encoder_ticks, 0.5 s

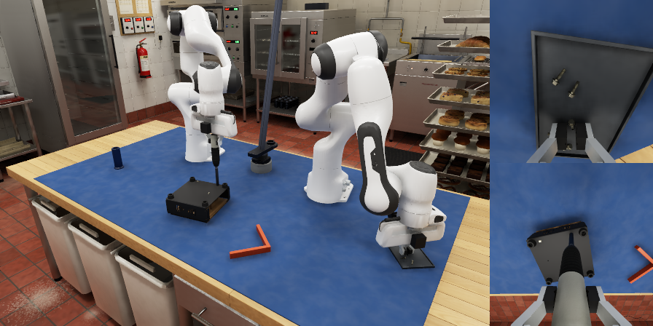R joints 24 -7 30 137 4 48 -129, 345 30 259, 1 1 -100, 0 100 1, 30. L joints -24 27 -27 145 50 16 -50, 267 733 20, 0 0 -100, -73 68 0, 9. Camera 1257 891 717, -72 -57 -40, -61 79 -3
2318,1971,2389,3609,2097,2596,575,30,1770,2359,1740,3695,2615,2229,1475,9

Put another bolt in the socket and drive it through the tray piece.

2317,1976,2389,3613,2094,2592,576,0,1764,2364,1747,3692,2621,2227,1470,10
